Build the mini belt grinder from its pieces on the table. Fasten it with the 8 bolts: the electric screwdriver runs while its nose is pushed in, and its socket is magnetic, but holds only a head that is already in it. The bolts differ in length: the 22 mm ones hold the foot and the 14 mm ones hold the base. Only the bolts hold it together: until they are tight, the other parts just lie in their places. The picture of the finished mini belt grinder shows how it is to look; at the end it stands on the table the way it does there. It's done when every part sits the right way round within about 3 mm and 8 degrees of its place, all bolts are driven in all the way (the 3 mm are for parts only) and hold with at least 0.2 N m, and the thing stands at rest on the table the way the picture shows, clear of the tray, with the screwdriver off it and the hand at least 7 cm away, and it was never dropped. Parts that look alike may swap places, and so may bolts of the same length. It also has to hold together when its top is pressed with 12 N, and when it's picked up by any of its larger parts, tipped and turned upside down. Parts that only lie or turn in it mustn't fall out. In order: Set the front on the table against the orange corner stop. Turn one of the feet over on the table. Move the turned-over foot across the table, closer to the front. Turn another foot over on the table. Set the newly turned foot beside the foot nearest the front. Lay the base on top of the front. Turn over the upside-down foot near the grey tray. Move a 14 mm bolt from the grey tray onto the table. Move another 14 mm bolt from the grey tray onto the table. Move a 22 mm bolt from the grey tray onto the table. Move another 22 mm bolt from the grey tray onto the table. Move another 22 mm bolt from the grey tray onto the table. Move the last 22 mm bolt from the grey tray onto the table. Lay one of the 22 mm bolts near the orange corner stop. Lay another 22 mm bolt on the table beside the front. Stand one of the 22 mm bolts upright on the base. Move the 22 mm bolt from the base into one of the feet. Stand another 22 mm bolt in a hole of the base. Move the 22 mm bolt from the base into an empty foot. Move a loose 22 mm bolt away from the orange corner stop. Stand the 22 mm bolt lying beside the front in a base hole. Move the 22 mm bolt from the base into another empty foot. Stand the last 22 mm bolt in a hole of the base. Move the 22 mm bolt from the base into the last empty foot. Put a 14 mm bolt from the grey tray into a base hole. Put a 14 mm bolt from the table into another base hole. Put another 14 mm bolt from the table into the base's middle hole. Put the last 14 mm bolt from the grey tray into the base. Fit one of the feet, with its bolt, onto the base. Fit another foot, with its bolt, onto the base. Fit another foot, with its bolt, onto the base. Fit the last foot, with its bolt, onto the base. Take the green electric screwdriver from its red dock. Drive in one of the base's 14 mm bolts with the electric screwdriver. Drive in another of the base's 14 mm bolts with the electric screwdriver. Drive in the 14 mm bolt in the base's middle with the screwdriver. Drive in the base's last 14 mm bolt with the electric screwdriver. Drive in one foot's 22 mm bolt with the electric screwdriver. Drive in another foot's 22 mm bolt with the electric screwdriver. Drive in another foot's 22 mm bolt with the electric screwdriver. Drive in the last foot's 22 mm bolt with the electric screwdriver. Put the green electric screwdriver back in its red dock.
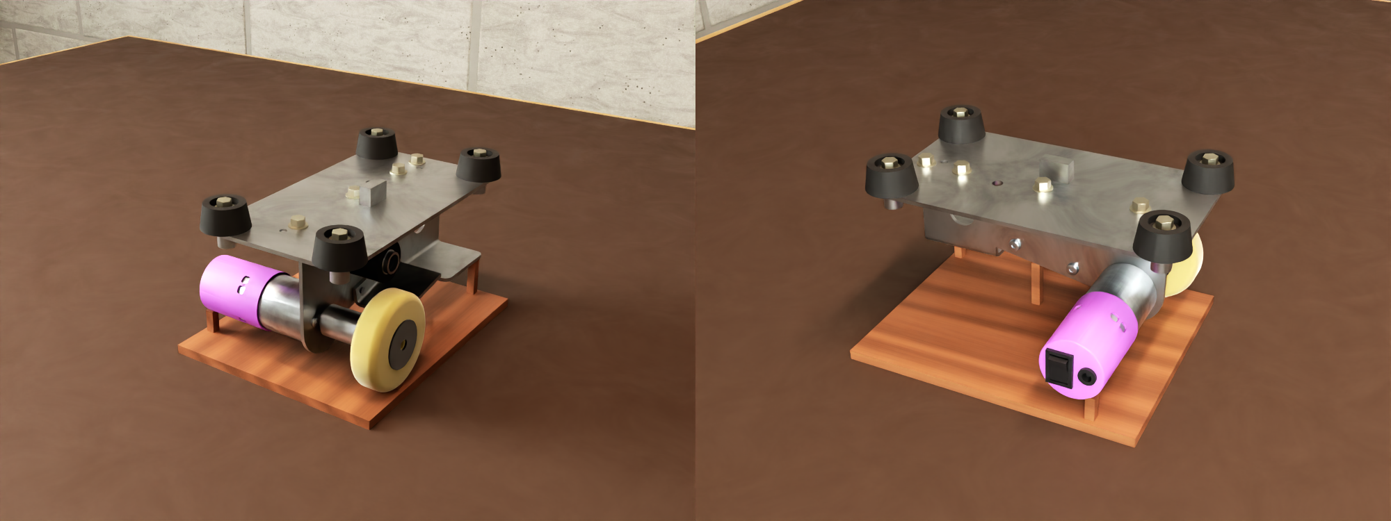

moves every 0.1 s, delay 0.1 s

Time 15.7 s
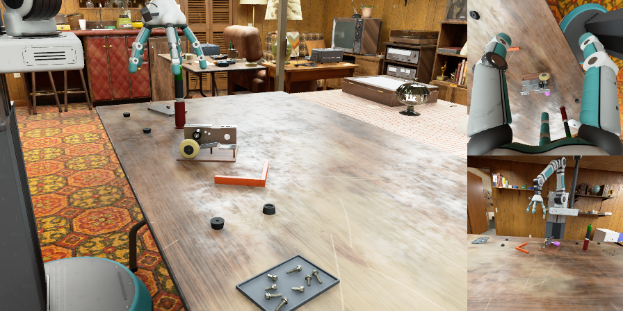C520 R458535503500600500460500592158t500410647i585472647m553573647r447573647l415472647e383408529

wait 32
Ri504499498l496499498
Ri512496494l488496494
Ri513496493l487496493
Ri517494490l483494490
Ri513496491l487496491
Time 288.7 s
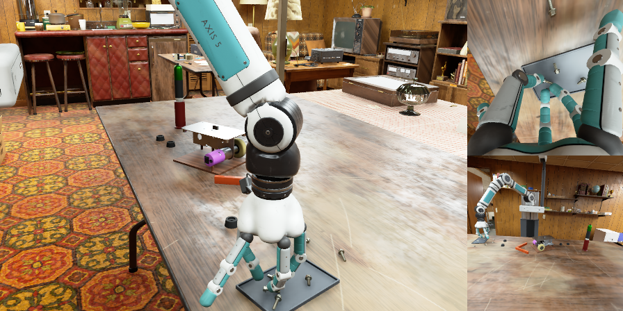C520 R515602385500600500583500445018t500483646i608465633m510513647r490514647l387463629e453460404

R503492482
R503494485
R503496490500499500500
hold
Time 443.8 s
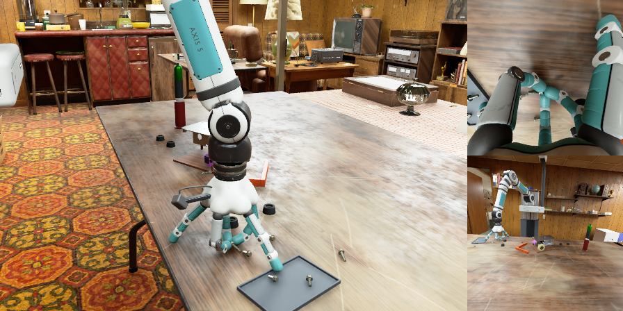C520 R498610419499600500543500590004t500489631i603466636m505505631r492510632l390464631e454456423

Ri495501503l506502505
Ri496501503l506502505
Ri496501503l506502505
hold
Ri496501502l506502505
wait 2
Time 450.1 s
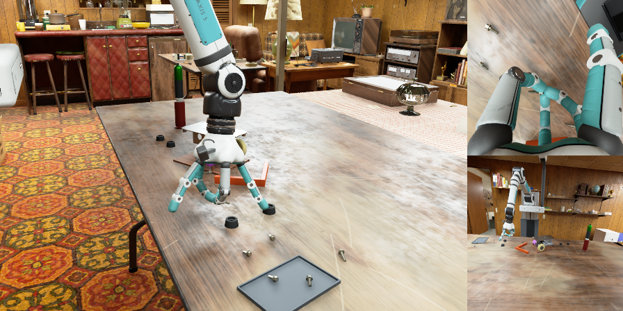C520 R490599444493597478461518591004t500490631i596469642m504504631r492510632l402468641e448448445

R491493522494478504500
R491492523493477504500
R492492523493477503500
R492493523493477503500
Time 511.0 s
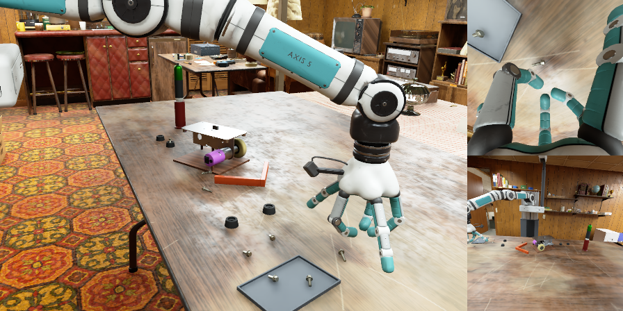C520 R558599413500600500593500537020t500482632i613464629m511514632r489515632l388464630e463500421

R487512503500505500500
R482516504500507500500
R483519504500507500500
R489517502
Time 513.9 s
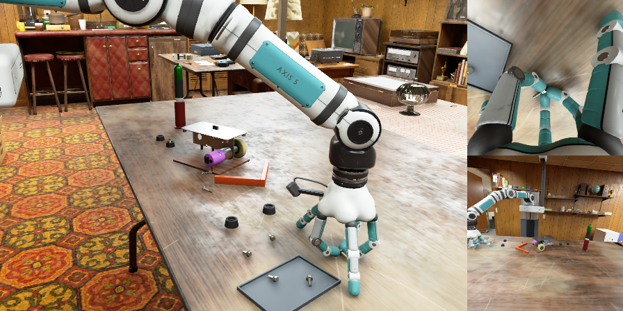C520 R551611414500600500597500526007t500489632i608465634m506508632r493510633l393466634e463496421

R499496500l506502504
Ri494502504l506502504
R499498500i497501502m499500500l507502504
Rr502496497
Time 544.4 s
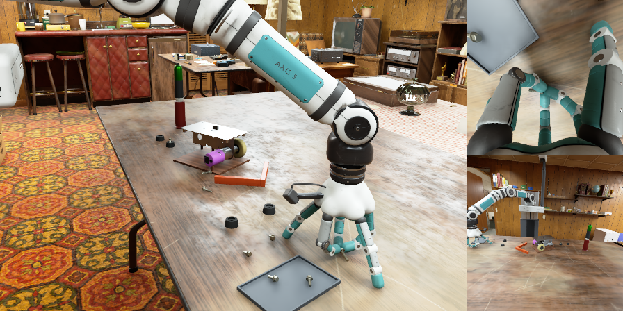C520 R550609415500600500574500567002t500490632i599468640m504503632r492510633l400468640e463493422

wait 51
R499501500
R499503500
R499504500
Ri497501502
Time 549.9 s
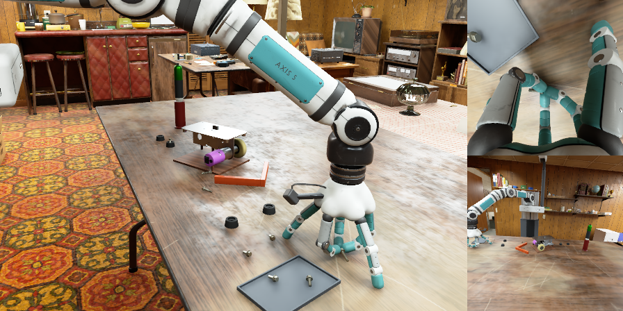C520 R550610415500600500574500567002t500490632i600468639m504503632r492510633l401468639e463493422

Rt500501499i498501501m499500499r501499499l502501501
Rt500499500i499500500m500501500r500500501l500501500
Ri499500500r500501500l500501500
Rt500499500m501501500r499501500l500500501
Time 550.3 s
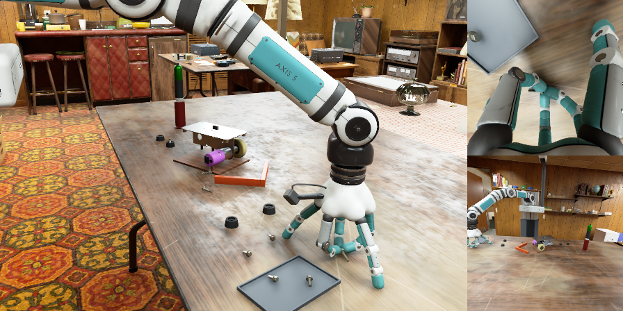C520 R550610415500600500574501567004t500489632i600467639m504504632r492511633l400467639e463494422

Rt500499500i499501501m501501500
Rt500498500m501502500r499501499
Rt500495500m503505500r497504499l499500499
Rt500494501i504500498m506509501r497505500l497500498
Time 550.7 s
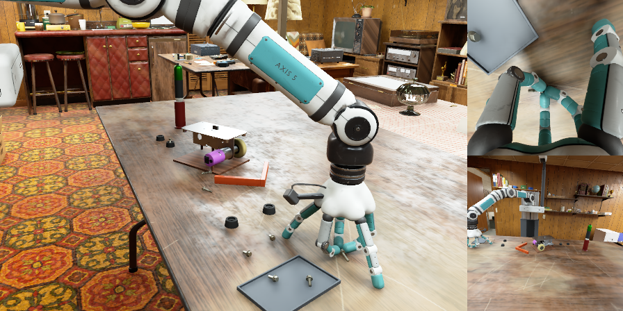C520 R550610415500600499574501567006t500488632i600467638m505505632r491511633l400467639e463494422

Ri506499496m505508501r498503501l495499496
Ri511497492r500501500l489497491
Rt500499500i510497492l489497490
Ri509497492l491498492
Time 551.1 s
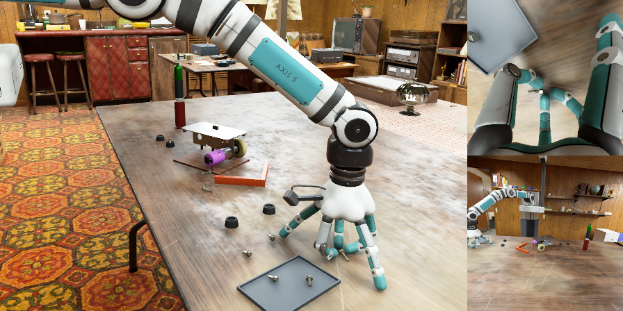C520 R550611415500600500574501567020t500482633i609465633m510513632r489515633l392465634e463494422

Ri503499497m500501500l495499495
Rl499499499
Ri499500501l501500501
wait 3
R499496500
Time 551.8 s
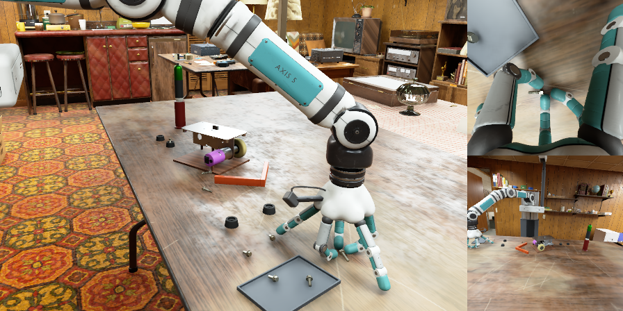C520 R550611415500600500574500567020t500482633i613463629m510514632r489515632l387463629e463494421

R500490500
R504486499
R514486497500502500500
R520489496
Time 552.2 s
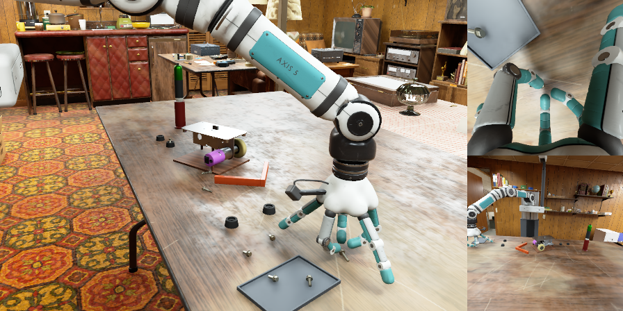C520 R551607414500600500575500567020t500482633i613463629m510514632r489515632l388464629e463492421

R518492497500502500500
R513493498
R506495499500501499500
hold
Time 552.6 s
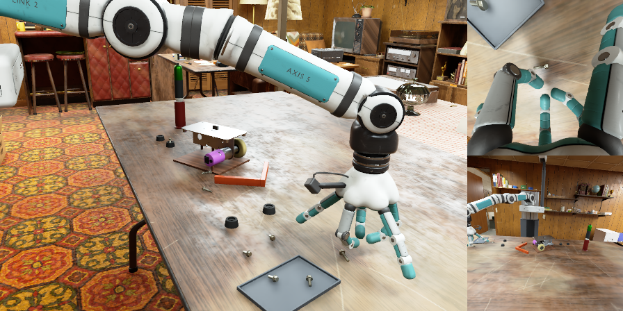C520 R559604413500600500576500565020t500482633i613463629m510514632r489515632l388464629e462508421

hold
hold
hold
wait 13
R497499500500501500500
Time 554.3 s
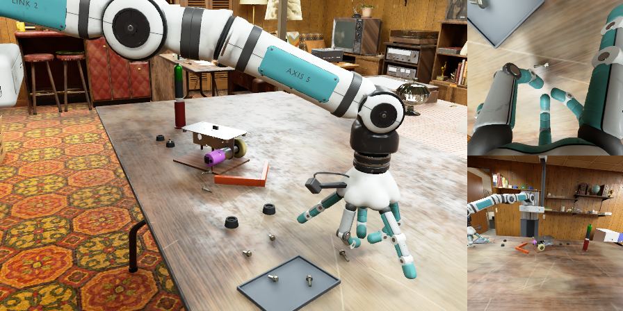C520 R559604413501600500577500564020t500482633i613463629m510514632r489515632l388464629e462509421

R493502501500503500500
R486504501500505500500
R480505502500507500500
R478506503500507500500
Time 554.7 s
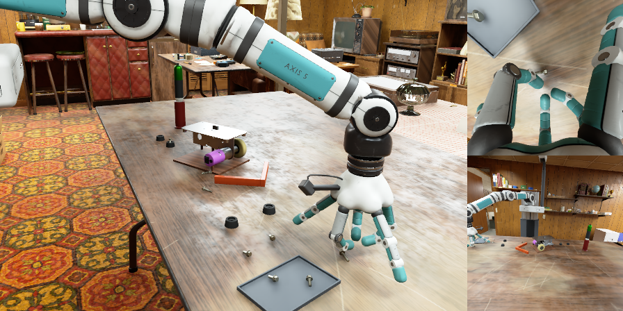C520 R557605413500600500579500561020t500482633i613463629m510514632r489515632l388464629e463501421

R485509503500505500500
R493510502
R497508501
R499503500
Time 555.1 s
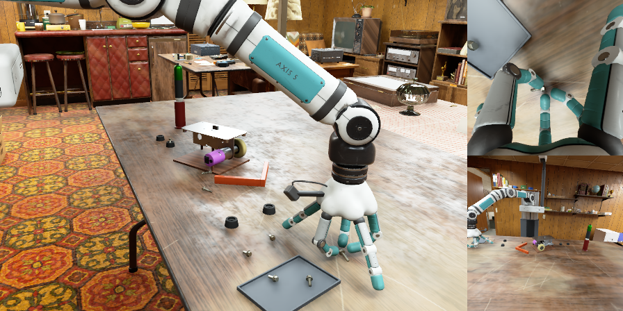C520 R551610414500600500583500555020t500482633i613463629m510514632r489515632l388464629e463494421

R499500500
hold
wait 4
R499500500
hold
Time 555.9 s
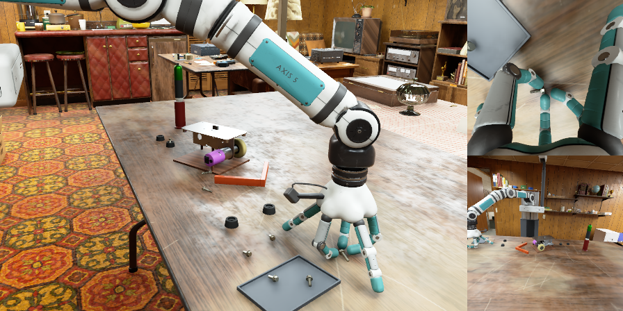C520 R551610414500600500583500555020t500482633i613463629m510514632r489515632l388464629e463495421

hold
R499499500t500503500m498497500r502497500
Rt500505500m497496500r503496500
Rt500505500
Rt500505500m497496500r503496500
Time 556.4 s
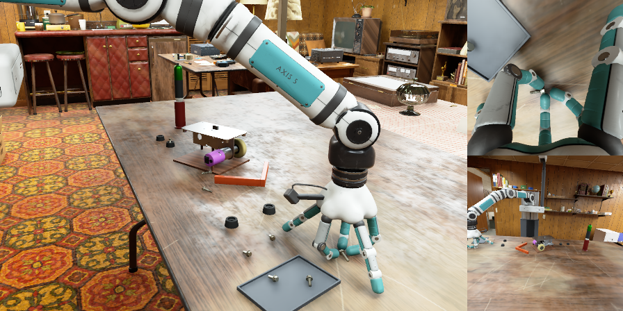C520 R551611414500600500583500555015t500485633i613463629m509512633r491513633l388464629e463495421

Rt500505500m497496500r503496500
Rt500500499m497496500r499500500
R498500501t500499499m497496499r499500499
Rm496495501
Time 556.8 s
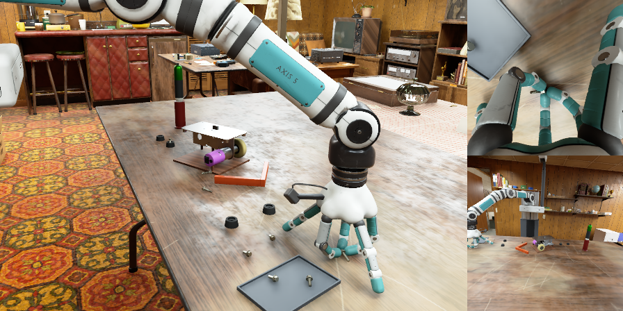C520 R551610414500600500583500555008t500489633i613463629m506508633r492511634l388464629e463495421

Rt500502499m499500499r502498499
Rt500503498i498501502m500500498l502500502
Ri496501504r503497499l503501503
Rt500502499i495502505l505501504
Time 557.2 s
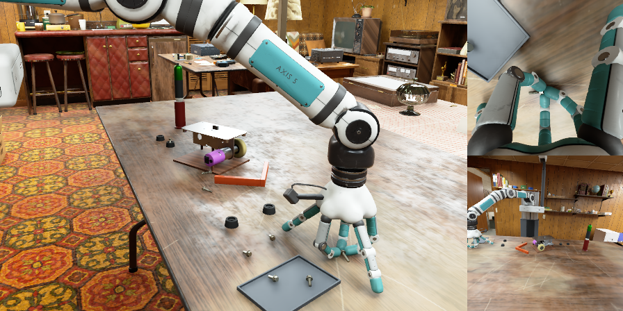C520 R550611414500600500583500555005t500489632i613463629m504505632r492511633l388464629e463495421

Ri495502504m499500500r502498498l506502505
Rt500501500i496501503l506502505
hold
Ri495502504l505502504
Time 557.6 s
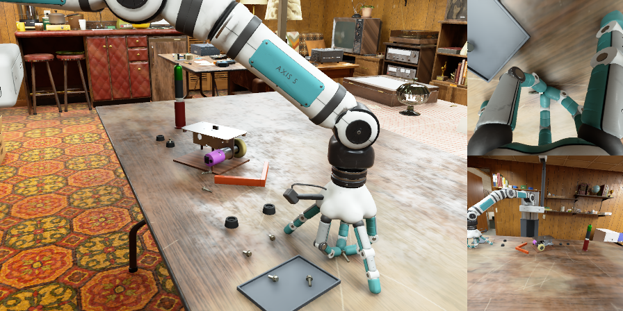C520 R550611414500600500583500555004t500490631i608465634m505505631r492510632l393465634e463495421

Ri494502504l506502504
Rl506502504
Ri494502504
hold
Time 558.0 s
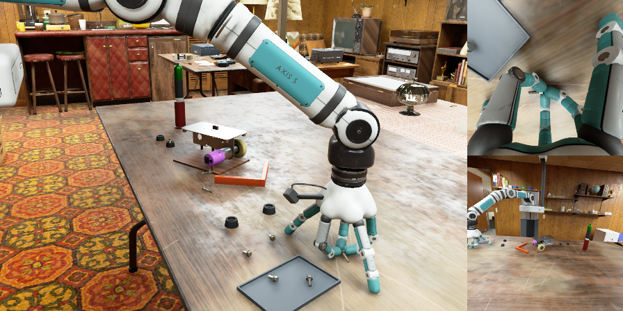C520 R550611414500600500583500555004t500490632i606466635m505505631r492510632l394466635e463495421

hold
R499500500
R499497500
R499496500
Ri496501503
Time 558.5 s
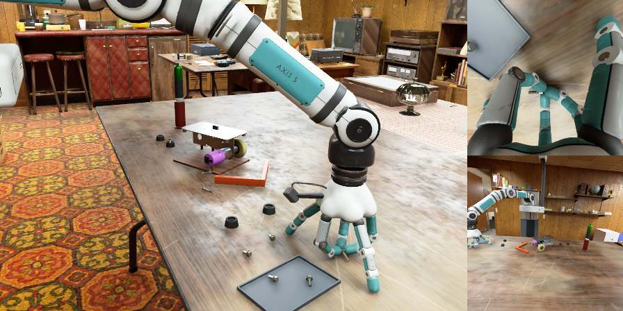C520 R550610414500600500583500555004t500490632i603467637m505505631r492510632l397467637e463495421

R499498500i497501503l503501502
hold
hold
Ri499500500
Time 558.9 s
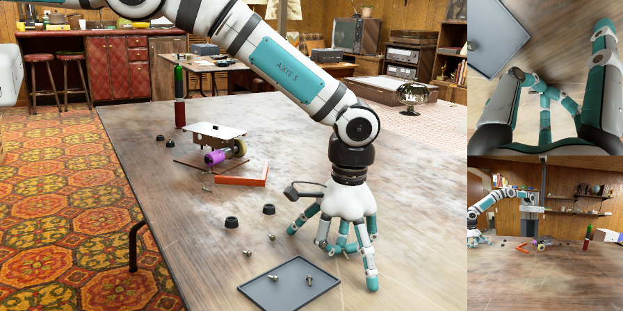C520 R550609414500600500583500555004t500490632i602467638m505505631r492510632l399467638e463494421

Ri501499499
Ri500500499
Ri498501501
R499499500
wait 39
R499497500
R499494500
R498489501500499500500i498500501
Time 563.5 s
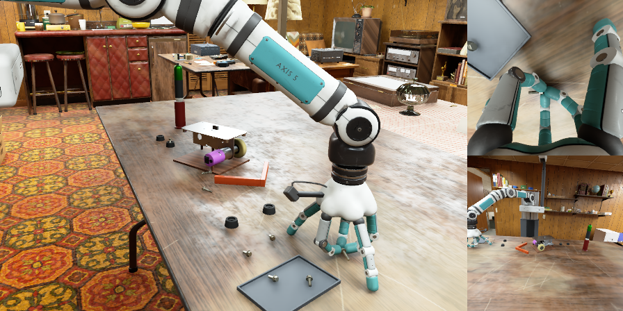C520 R550609414500600500583500555004t500490632i601467638m505505631r492510632l400467638e463494421

R497484504499497501500
R494481509497492502500
R491478514495487503500
R488475518493483504500
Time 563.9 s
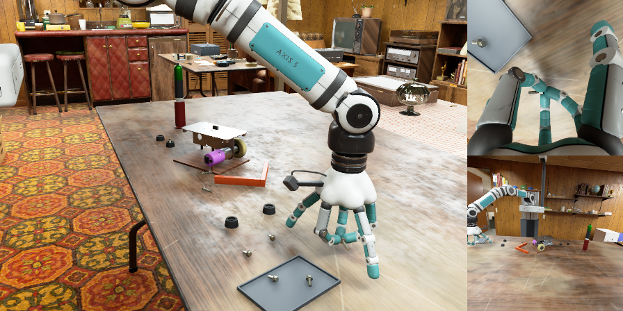C520 R550605415499600499582501558004t500490632i599468639m505505631r492510632l400468639e463488423

R486473521492480505500
R486472521491479505500
R485471521491479505500
R485471521491480505500
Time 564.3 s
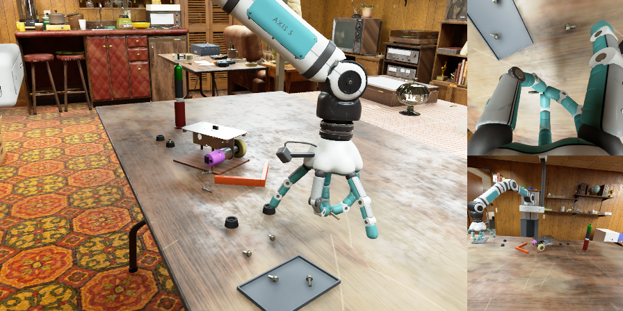C520 R544593424495599486560514579004t500490632i599468639m505505631r492510632l400468639e461475431

R485472520491479505500
R485473520491479505500
R486473521491479505500
R486473521491479505500
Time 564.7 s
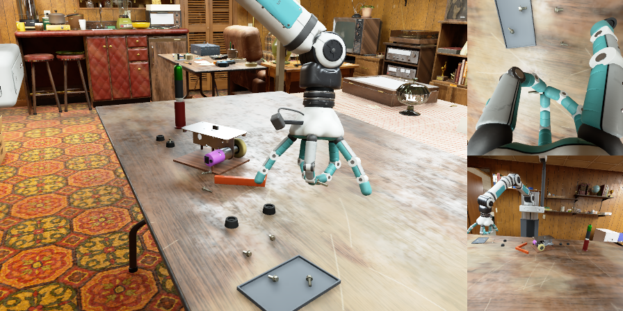C520 R538581432495596471532529590004t500490632i599468639m505505631r492510632l400468639e457463439

R485473521491479505500
R485473521491479505500
R485473521491480505500
R484476521490480505500
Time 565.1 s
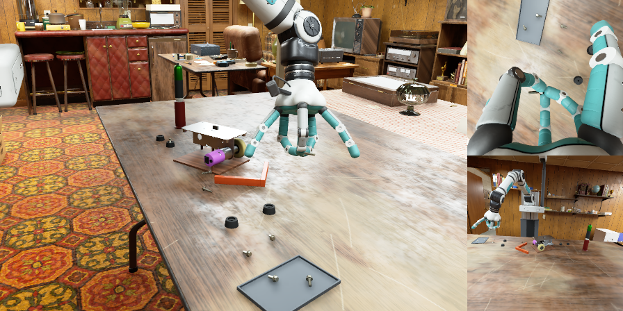C520 R532570441501591458500542591004t500490632i599468639m505505631r492510632l400468639e451453447

R483479521490479506500
R482482521490479506500
R482485521490480505500
R482488522490480505500
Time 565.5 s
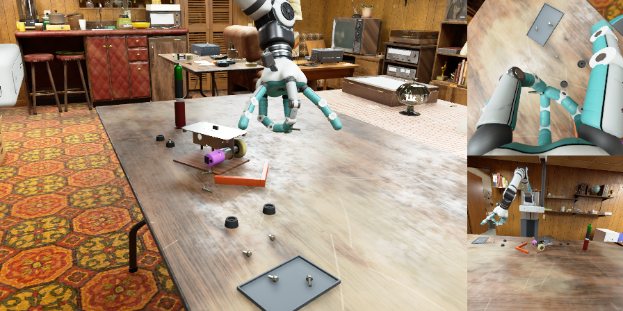C520 R526561449508585448473552581004t500490632i599468639m505505631r492510632l400468639e444446455

R481490523490480506500
R481493523490480507500
R482497524489480506500
R482499524489480506500
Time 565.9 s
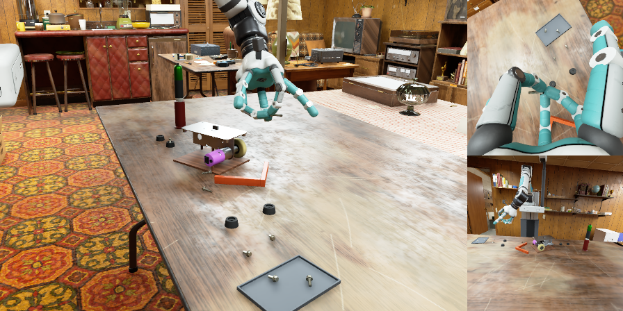C520 R518556460520576439444560557004t500490632i599468639m505505631r492510632l400468639e437441462

R481499524489481506500
R481499524489481506500
R481500524489480506500
R481500525489480506500
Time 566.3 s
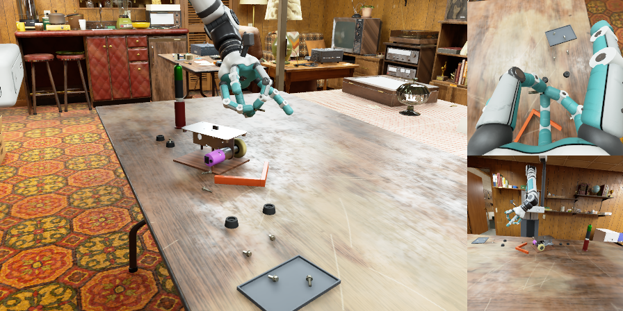C520 R511555469531569434428562531004t500490632i599468639m505505631r492510632l400468639e431440470

R481500525489480505500
R482500525488481504500
R482499524488481504500
R481499523488480505500
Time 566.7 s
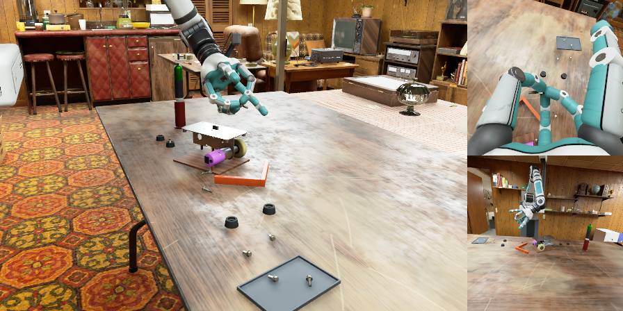C520 R503556480546560435419558497004t500490632i599468639m505505631r492510632l400468639e425440477

R480499522488480504500
R480500522488481503500
R480502523488481503500
R480502524487480503500
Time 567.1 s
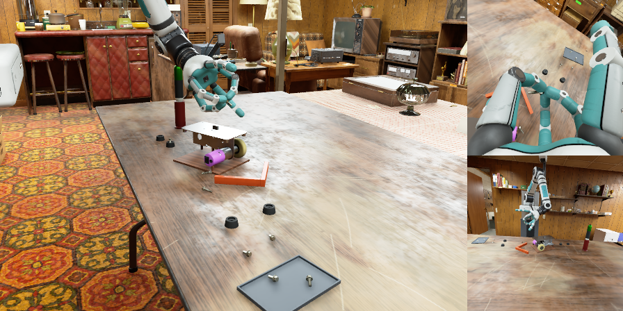C520 R495555492563551441423548459004t500490632i599468639m505505631r492510632l400468639e418440483

R480501524487480503500
R479499524487481502500
R477498524488481501500
R476498525488480501500
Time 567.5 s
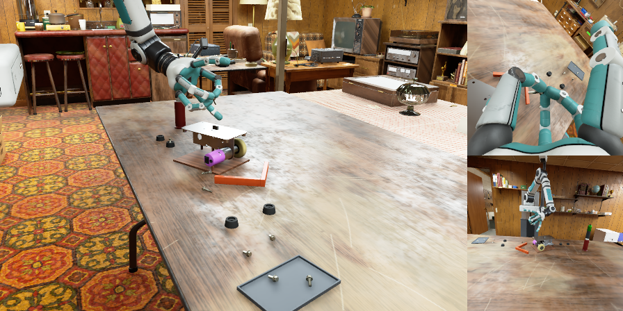C520 R488556502575544451435536433004t500490632i599468639m505505631r492510632l400468639e411441489

R478499525487480501500
R481500525487481500500
R482500524487481499500
R481499525487481499500
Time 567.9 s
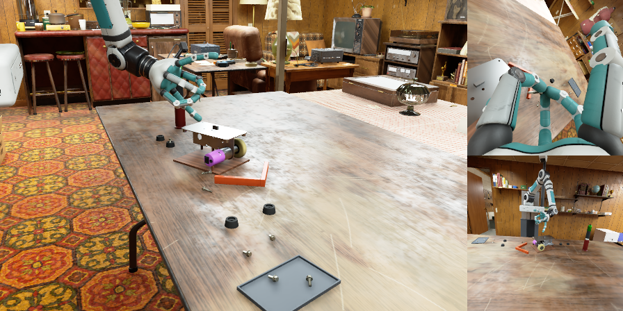C520 R477555515588535469461518410004t500490632i599468639m505505631r492510632l400468639e404442493

R480499525488481499500
R480501525488481498500
R480503525488481497500
R481507524487482497500
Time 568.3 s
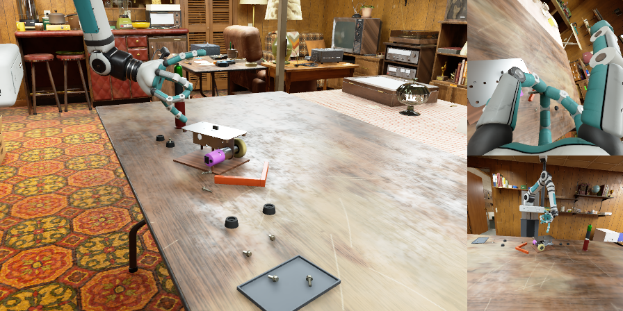C520 R469556527595529489488500401004t500490632i599468639m505505631r492510632l400468639e397443497

R482512523487483498500
R483518521487483498500
R485523519487484497500
R491525516488486497500
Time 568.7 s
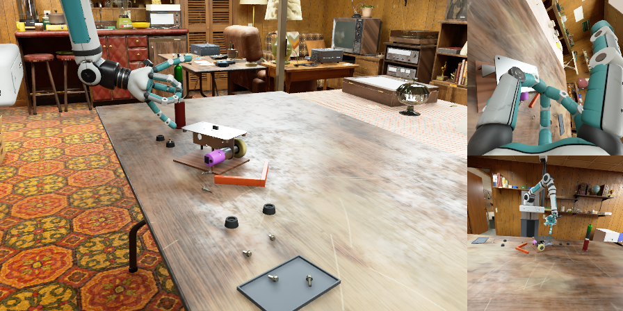C520 R462560537597526506510483402004t500490632i599468639m505505631r492510632l400468639e393448502

R500524513490489498500
R510520510494493499500
R517515507
R519511505500499500500
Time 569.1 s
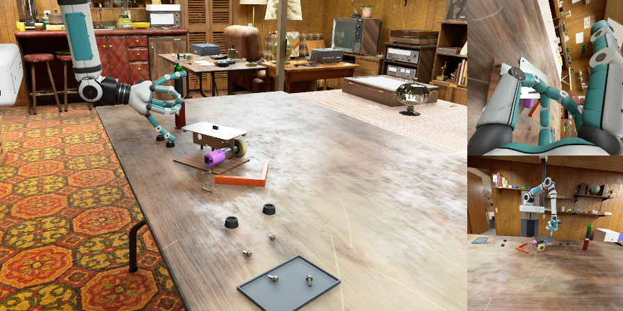C520 R460570544595524519527466410004t500490632i599468639m505505631r492510632l400468639e395458507

R518508503
R514506501
R510505501
R506503500
